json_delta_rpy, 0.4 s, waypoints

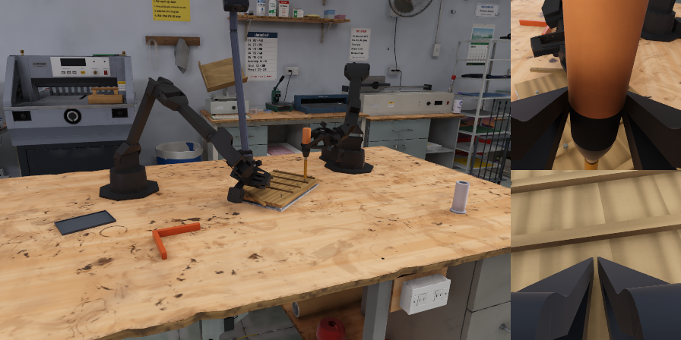R 281 -30 796, -41 62 -67, 84 55 0, 3. L 248 149 926, 8 -95 -30, -100 -8 0, 30. Camera 1417 -471 1230, -90 33 -29, 34 94 1

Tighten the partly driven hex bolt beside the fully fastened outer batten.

{"left": {"position": {"x": -0.7, "y": -0.1, "z": -2.8}, "rotation": {"roll": 0.2, "pitch": -0.1, "yaw": -0.8}, "grip": 0.30}}
